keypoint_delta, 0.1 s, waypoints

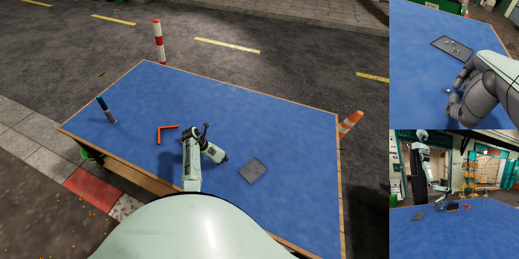R 140 865 467, 22 94 27, 77 0 -64, 1, tips 22 42 129, 24 71 130, 8 52 90, -13 48 80. Base. Camera 886, 0 79 61, 100 0 0

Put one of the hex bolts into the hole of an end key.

R497507497502498508508498502t500500500i500500500m500500500r500500500 B500500499
